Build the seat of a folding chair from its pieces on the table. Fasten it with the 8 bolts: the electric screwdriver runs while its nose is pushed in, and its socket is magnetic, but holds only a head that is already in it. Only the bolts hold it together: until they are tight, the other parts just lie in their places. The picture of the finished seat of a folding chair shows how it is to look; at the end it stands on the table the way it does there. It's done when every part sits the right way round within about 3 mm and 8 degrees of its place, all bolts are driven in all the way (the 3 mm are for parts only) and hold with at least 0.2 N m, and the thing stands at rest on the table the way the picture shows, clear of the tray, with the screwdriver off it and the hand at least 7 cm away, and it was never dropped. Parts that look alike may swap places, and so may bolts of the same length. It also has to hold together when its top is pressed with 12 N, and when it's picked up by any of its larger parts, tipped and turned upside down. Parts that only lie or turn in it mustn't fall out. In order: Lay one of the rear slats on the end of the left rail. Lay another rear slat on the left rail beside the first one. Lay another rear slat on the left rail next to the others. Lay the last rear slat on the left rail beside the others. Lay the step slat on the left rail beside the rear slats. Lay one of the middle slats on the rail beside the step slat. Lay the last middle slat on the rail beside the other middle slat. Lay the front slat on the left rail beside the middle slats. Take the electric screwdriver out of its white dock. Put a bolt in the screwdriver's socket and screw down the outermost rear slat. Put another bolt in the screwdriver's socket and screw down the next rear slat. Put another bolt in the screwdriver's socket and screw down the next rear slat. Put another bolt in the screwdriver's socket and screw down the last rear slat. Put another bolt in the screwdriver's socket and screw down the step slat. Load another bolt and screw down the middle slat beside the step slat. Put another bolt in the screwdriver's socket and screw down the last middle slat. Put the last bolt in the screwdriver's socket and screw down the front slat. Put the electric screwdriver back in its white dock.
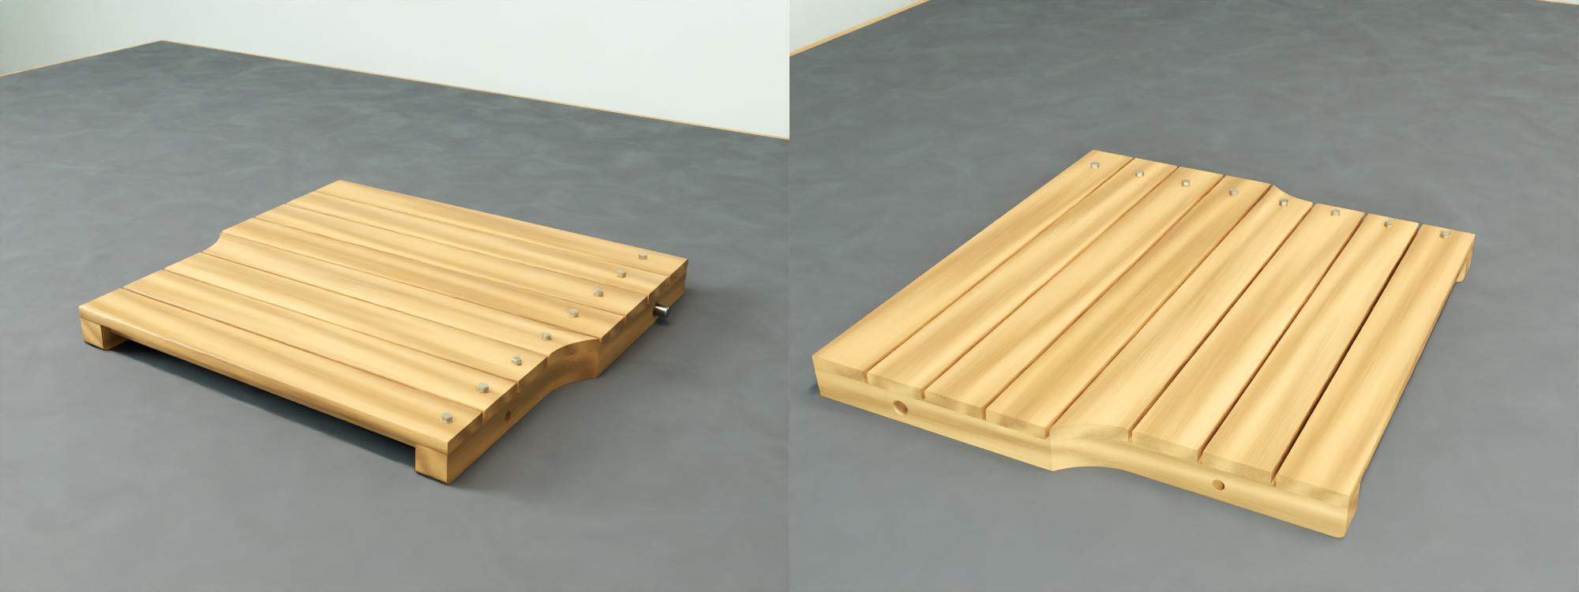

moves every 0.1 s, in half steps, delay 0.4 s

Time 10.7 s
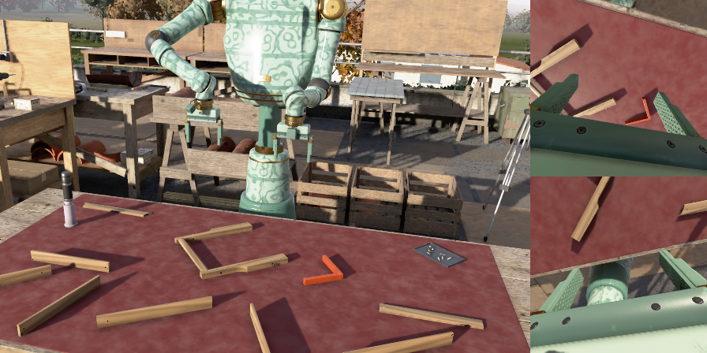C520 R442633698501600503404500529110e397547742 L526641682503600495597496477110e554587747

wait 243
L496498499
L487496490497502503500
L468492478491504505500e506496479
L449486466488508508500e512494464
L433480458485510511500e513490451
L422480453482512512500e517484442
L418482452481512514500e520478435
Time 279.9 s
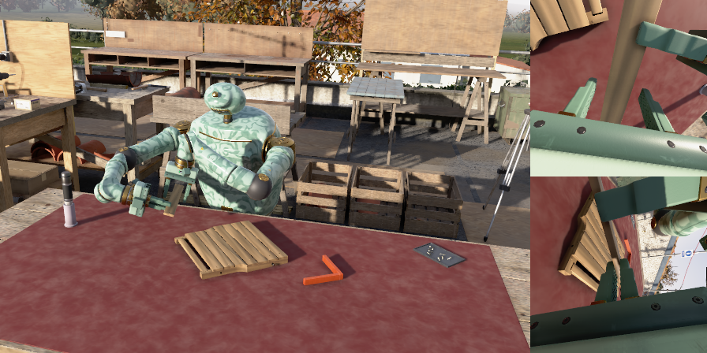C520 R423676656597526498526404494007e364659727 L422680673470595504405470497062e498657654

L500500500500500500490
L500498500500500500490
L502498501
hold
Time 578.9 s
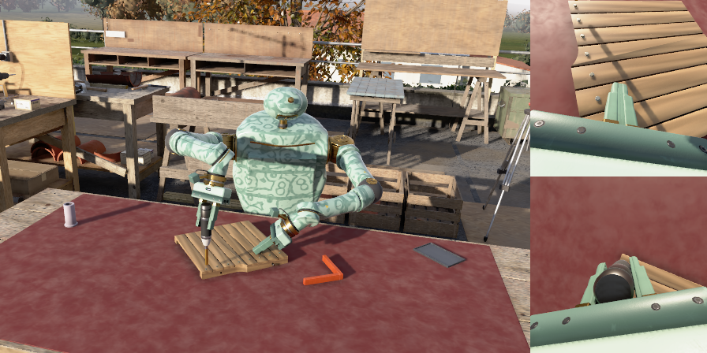C520 R455668598484594470415502553032e426622674 L495703623425566502499497600000e597664669

R530458586 L501466503
R531460584 L501468503
R528466576 L502476501
R522470567 L502482501
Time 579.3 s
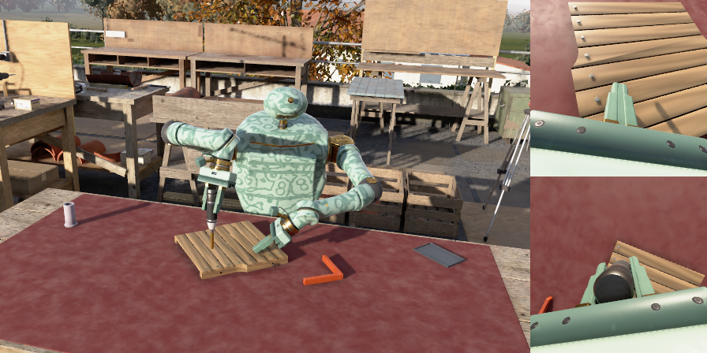C520 R459659611484594470415502553032e421616679 L495700623426567502500497600000e597662669

R517476550
R511482532 L500496500
R506490517 Le498492499
hold
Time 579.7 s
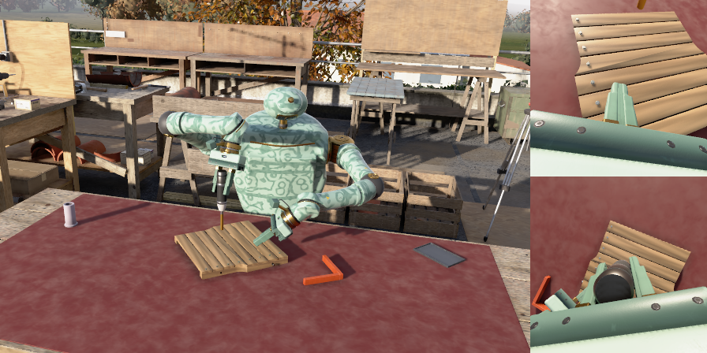C520 R465652628484594470415502553032e418610685 L495695624426567502500497600000e598658668

hold
hold
hold
B500498495
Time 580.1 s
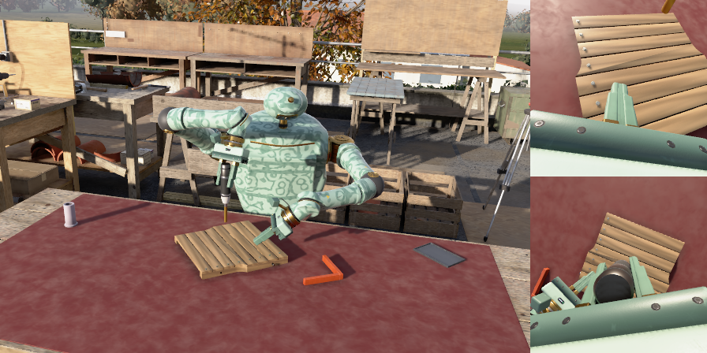C520 R466650632484594470415502553032e418608686 L495694623426567502500497600000e598657668

B500495484
B500491470
B499486457
B499482446
B499479437
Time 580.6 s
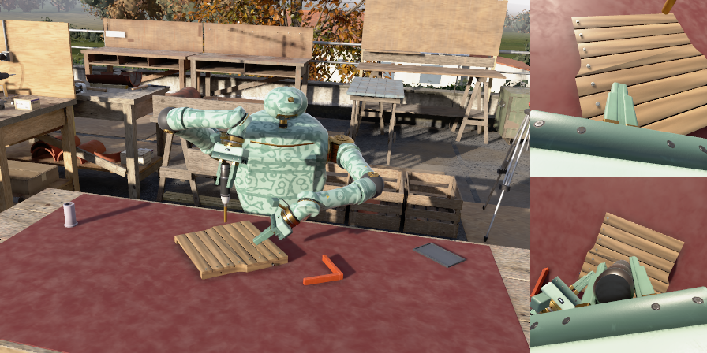C520 R465650633483594471416502554032e415608688 L493694624425567503501497600000e594657667

B499478431
B498477428
B498477429
B499478433
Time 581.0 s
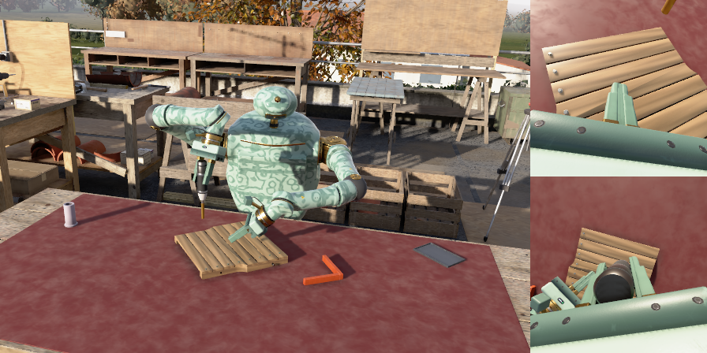C520 R433650644479594474426502567032e395608706 L459695631427567515518497598000e568657656

B499479438
B499483448
B499487460
B500491473
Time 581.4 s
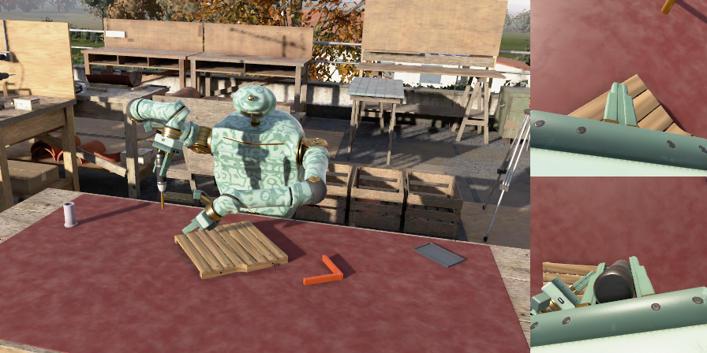C520 R401650664474594478440502580032e373608735 L424695645431567529536497593000e532657649

R504496500 B500496487
hold
hold
hold
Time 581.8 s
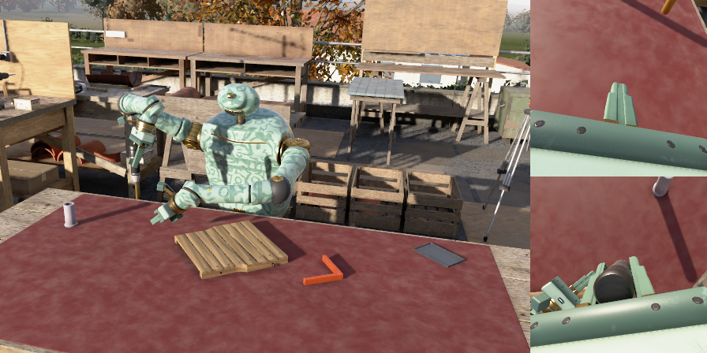C520 R379650682472594482453502588032e363608754 L399695661436567538549497587000e510657649

hold
hold
hold
hold
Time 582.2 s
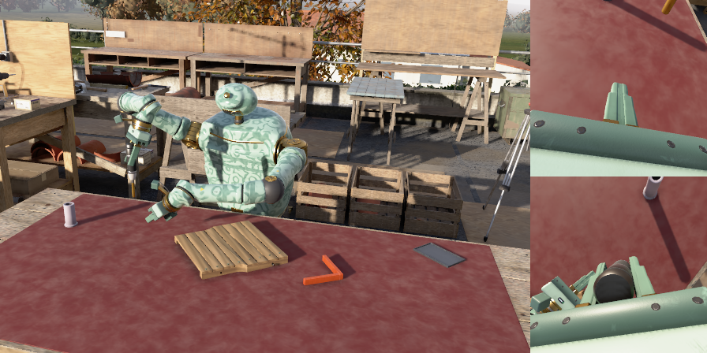C520 R377650684471594483454502589032e363608755 L397695662437567539550497586000e509657649

hold
hold
hold
R499496502 L504498501
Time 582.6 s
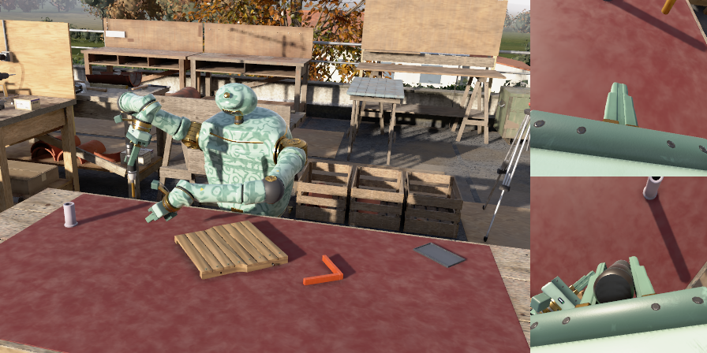C520 R377650684471594483454502589032e363608755 L397695662437567539550497586000e509657649

R488496502500502500500 L513496499494502500500
R473496502500504500500 L528494494487506499500
R453494505500506500500 L549490490479510498500
R432494507500508500500 L568486487471514497500
R415494507499510502500 L584482480465520497500
R403496506499512502500 L597480474461522495500
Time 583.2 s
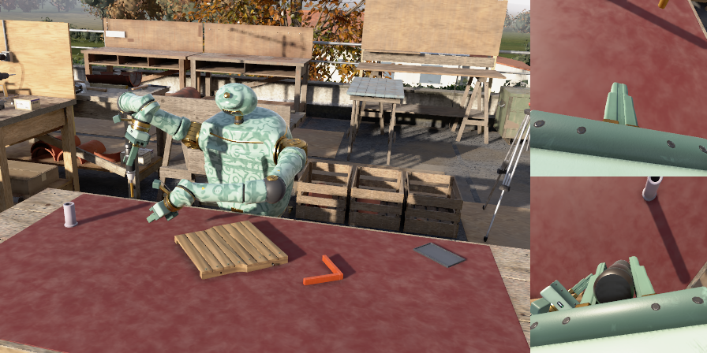C520 R373649684471594483455502589032e362608756 L402694661438570537553502585000e511656648

R401496505497512501500 L601480474459524494500
R400496507497512501500 L600480476460526492500
R401496505499512502500 L600480478461526491500
R403496504500512500500 L600480478461526489500
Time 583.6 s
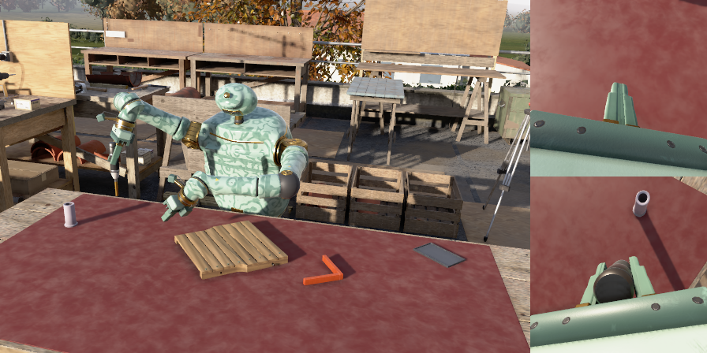C520 R356649685470594486462502592032e359610760 L418691658443578526562520575000e526649645

R407496506499512502500 L602480477462528487500
R413500508499510502500 L601480478465530486500
R429508506499508502500 L602478477466530484500
R448516501499506502500 L603478475466530482500
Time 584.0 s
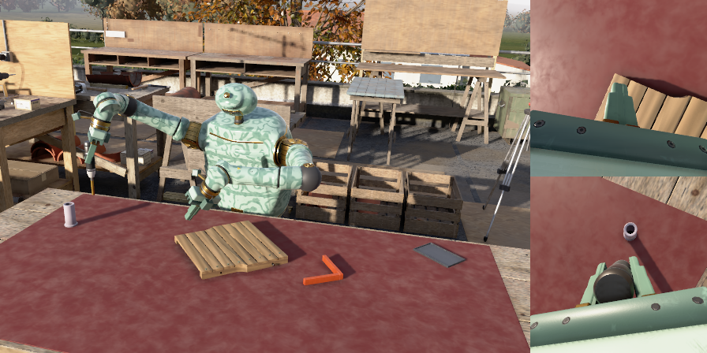C520 R334649686469594488470502595032e358613761 L440687653452587511576536553000e543643646

R470516499499504502500 L604478477466530482500
R487516499 L604478477467530480500
R497508501 L604478477470530479500
R502502501 L604478477470530477500
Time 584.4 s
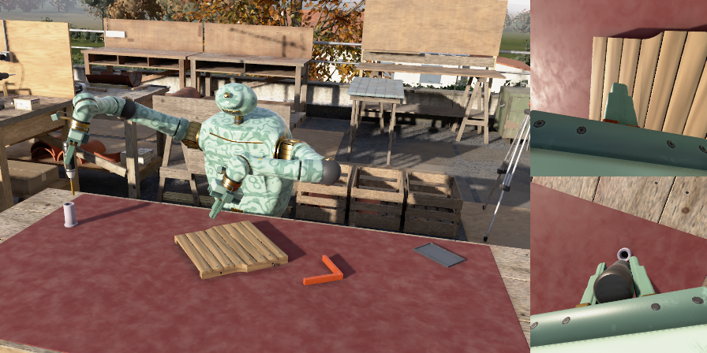C520 R317652687468594490477502597032e357615759 L465683648464593494591537521000e560639650

L604478477472532474500
L600478478474530474500
L588480480477526478500
L575484481480524479500
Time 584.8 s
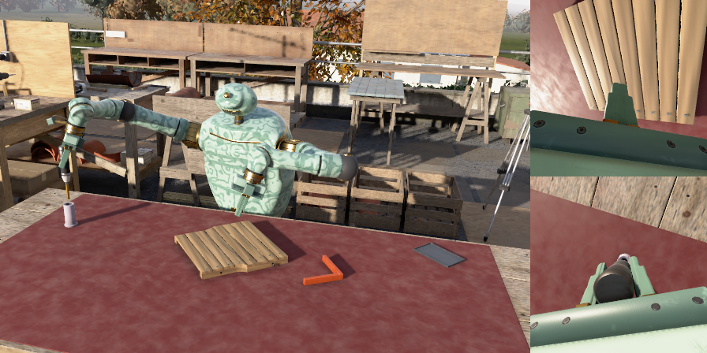C520 R316655687467594490477502597032e357617758 L488679643475594479597524492000e575638658

L553488487487516484500
L533492492492510488500
L517496496
hold
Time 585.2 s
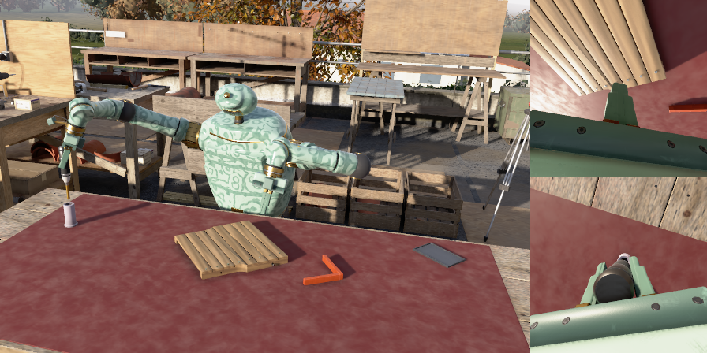C520 R317655687467594490477503597032e357617758 L506675639484593468596506471000e585639667

hold
L501500503
hold
hold
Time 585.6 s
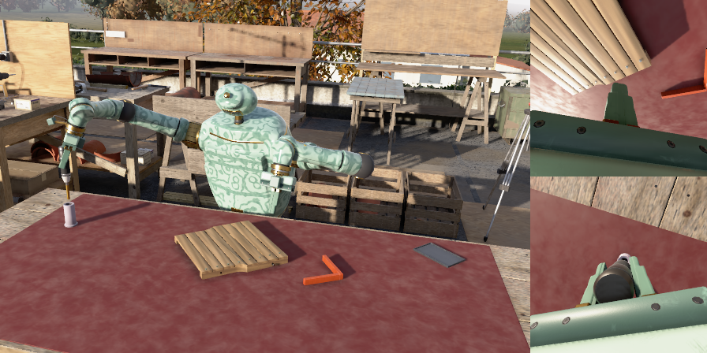C520 R316655687467594490477502597032e357617758 L509675638487593466595502468000e587640668

L502498501
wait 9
R502500501
R502504501
R502514501
R502526501
R500540500
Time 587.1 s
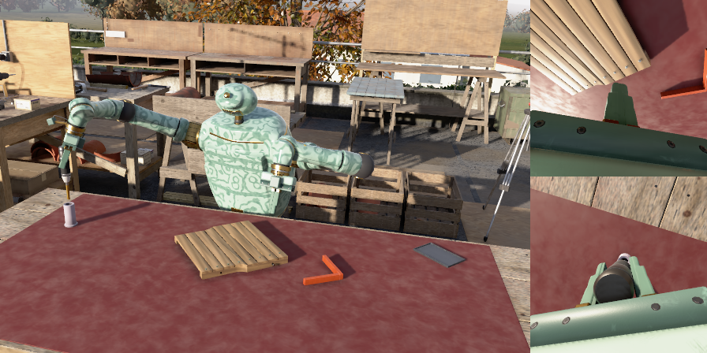C520 R317655686467594490477503597032e357617758 L509675638487593466595502468000e587640668

R500550500
R500554500
R502552501
R502548501
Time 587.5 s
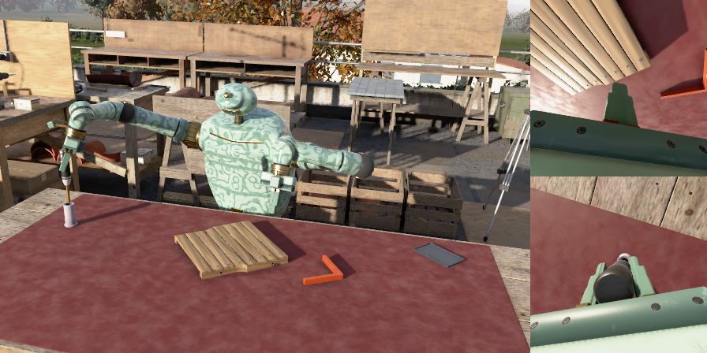C520 R317660686467594490477503597032e355620759 L509675638487593466595502468000e587640668

R501540503
R501530503
R502518501
R502508501
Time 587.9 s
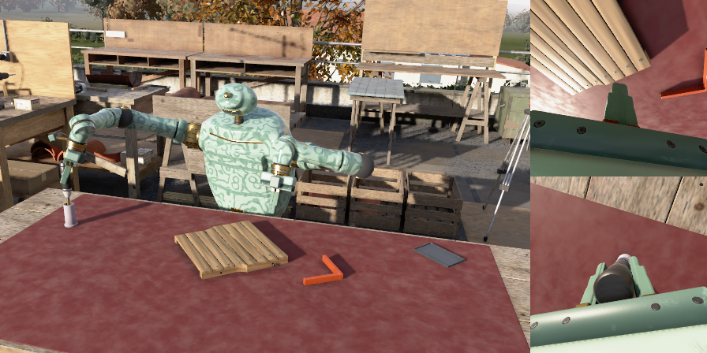C520 R316672686467594490477503597032e353626760 L509675638487593466595502468000e587640668

R502504501
hold
hold
hold
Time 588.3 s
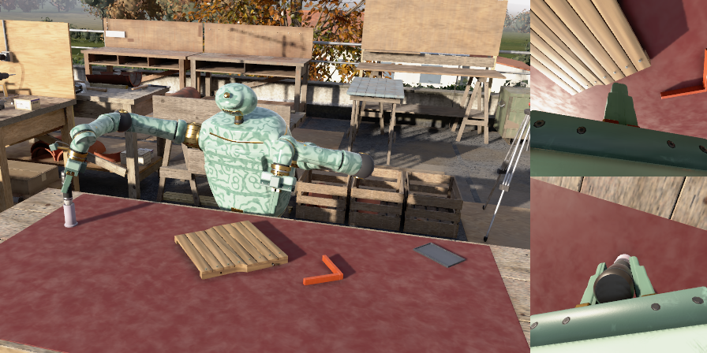C520 R316679686468594490477502597032e352628760 L509675638487593466595502468000e587640668

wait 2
R501500498500500500540 L500500500500500500540
R501500498500500500540 L500500500500500500540
R500500500498500499540 L502498501500500500534
R499500502498502499512 L501498503
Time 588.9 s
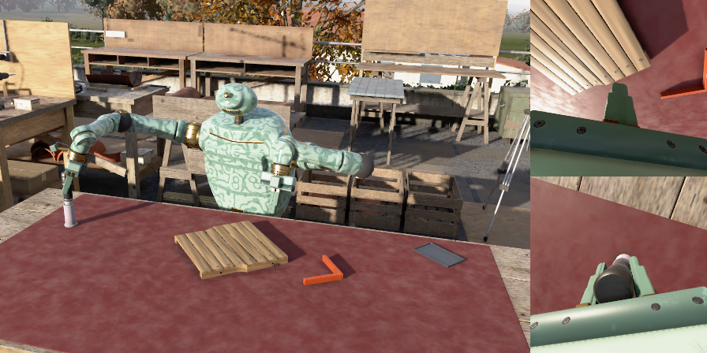C520 R316679686467594490477502597032e352629760 L509675638487593466595502468000e587640668

hold
hold
R502496501
R503492503
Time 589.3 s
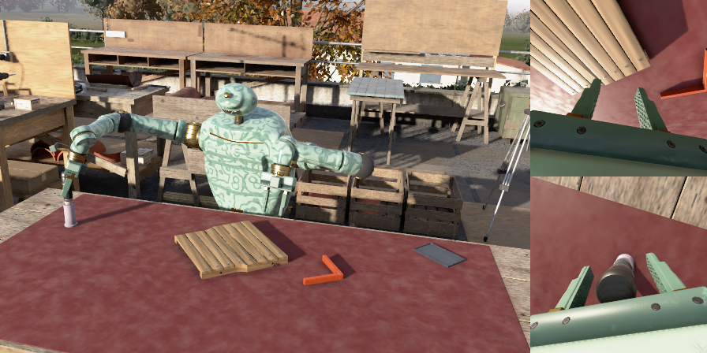C520 R316679686468594490478503597080e352629760 L509675638487593466595502468049e587640668

R505486504
R509476504
R519464507
R532454511
R543454515
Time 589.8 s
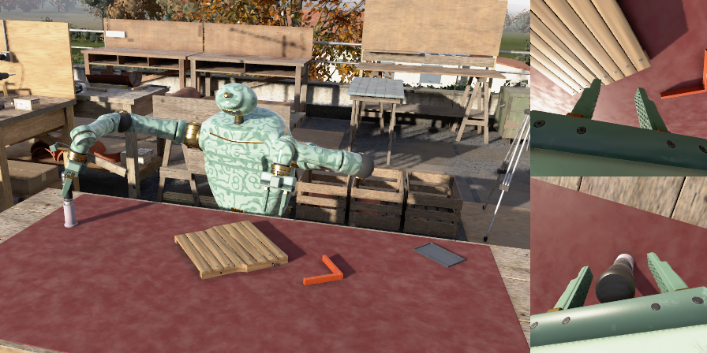C520 R317679686468594490478503598080e352628760 L509675638487593466595502468049e587640668

R548460515
R544468514
R536480512
R522490509
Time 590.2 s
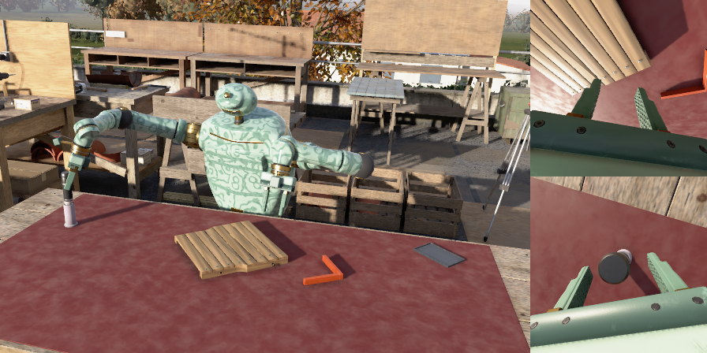C520 R323669688467594490478503597080e353623763 L509675638487593466595502468049e587640668

R509494504
hold
hold
hold
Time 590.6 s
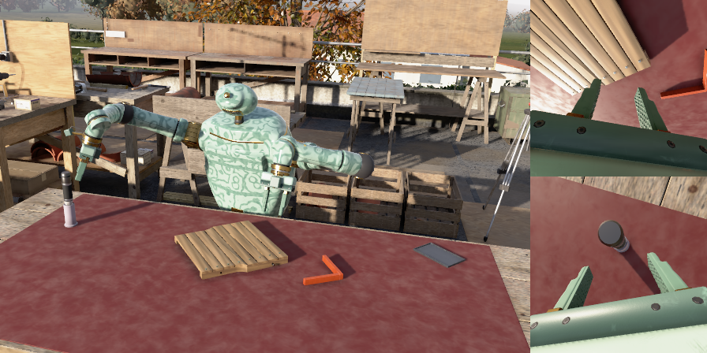C520 R331665691467594490478503597080e353620766 L509675638487593466595502468049e587640668

hold
hold
hold
hold
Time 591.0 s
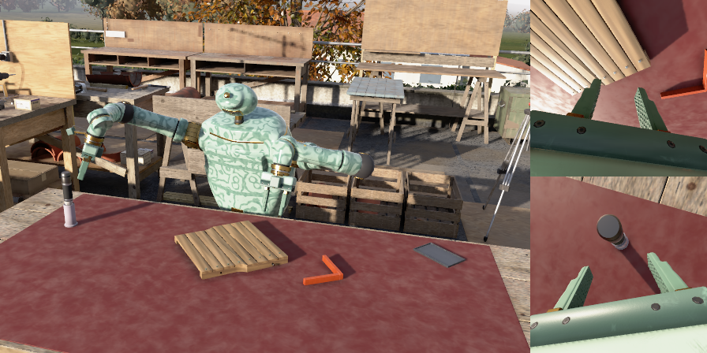C520 R331664691468594490478503598080e354620766 L509675638487593466595502468049e587640668

hold
hold
hold
hold
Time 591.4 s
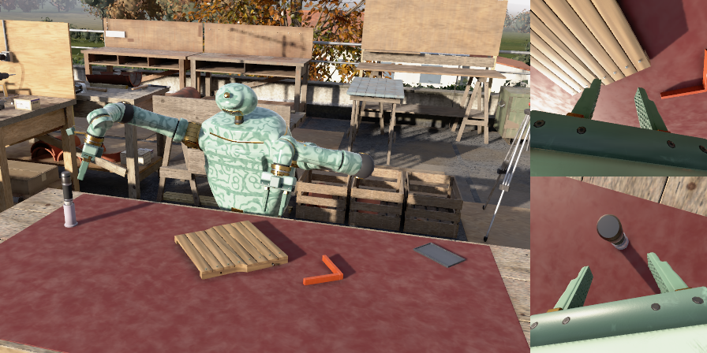C520 R331664691468594490478503598080e354620766 L509675638487593466595502468049e587640668

hold
hold
hold
hold
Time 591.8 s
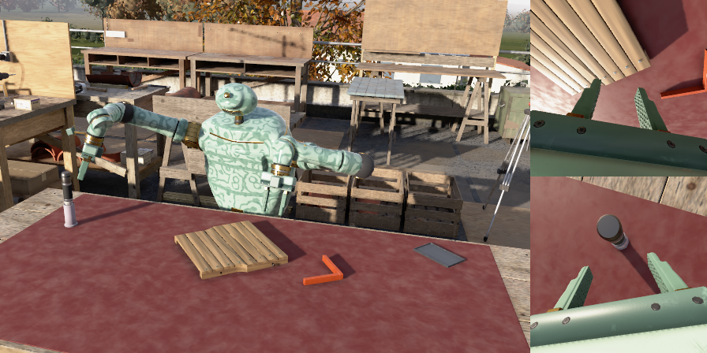C520 R331664691468594490478503598080e354620766 L509675638487593466595502468049e587640668

done
